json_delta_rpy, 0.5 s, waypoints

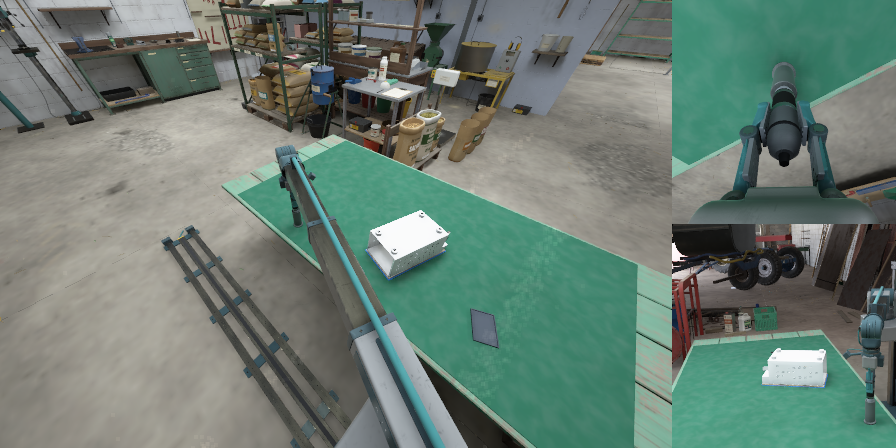R 449 904 150, 0 0 -100, -50 -86 0, 29. Base. Head 44 46. Camera 13 226 811, 50 48 -72, 69 -72 0

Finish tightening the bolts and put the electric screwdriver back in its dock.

{"arm": {"position": {"x": 0.1, "y": -0.8, "z": 0.7}, "rotation": {"roll": -0.1, "pitch": -0.1, "yaw": 0.0}, "grip": 0.52}}
